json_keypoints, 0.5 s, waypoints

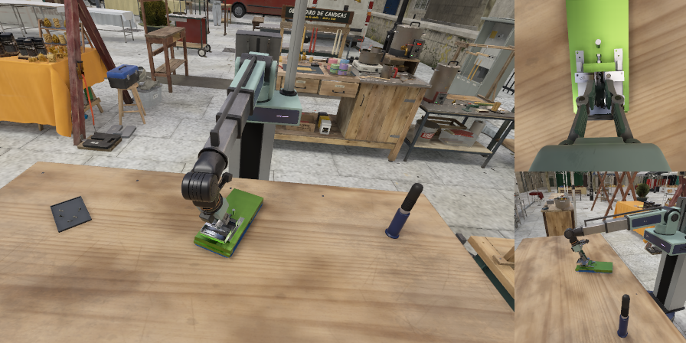R 680 -77 84, -43 17 -89, 37 93 0, 16. Base. Camera 1270 -1 686, -82 3 -57, -1 100 8
{"arm": {"points": [731.1, -97.2, 190.8, 672.8, -93.5, 84.4, 686.4, -59.6, 84.4]}, "base": [0.0, 0.0, 0.000]}

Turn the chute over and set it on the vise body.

{"arm": {"points": [731.0, -100.7, 188.3, 675.0, -89.1, 82.3, 682.6, -70.1, 82.3]}}
